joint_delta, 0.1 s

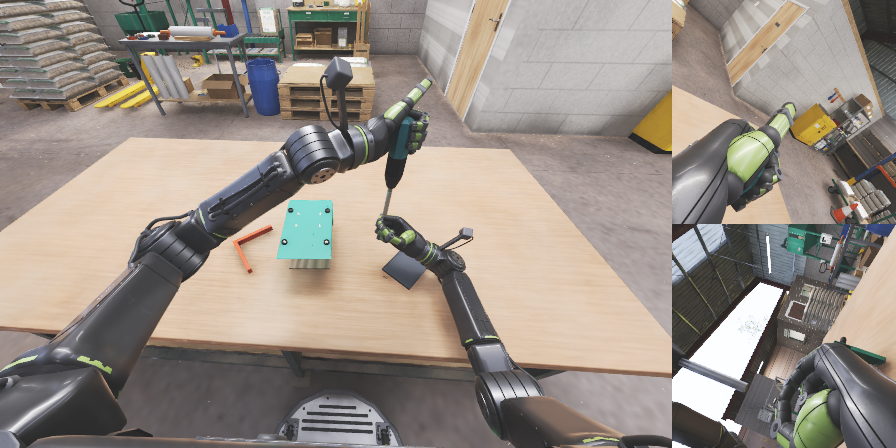R joints 19 14 -8 71 129 -70 6, 489 -88 944, -33 83 44, 93 36 2, 0, tips 18 39 106, 19 51 108, 7 44 67, -10 42 60, -22 41 54. L joints 66 16 -55 106 42 -39 113, 483 -161 1191, -11 -99 -7, -99 11 -1, 0, tips 65 -96 79, 22 -34 68, 5 -33 70, -11 -31 70, -29 -46 78. Torso joints 399. Base. Head 2 47. Camera 103 2 1367, 68 2 -73, 3 -100 0

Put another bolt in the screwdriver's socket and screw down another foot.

R508502496487501487499500t500502499i500497498m500500500r500500500l500500500 L495516482493534534468500t500500500i500497494m500496493r500497495l500500498 T502 B500500500 E500500
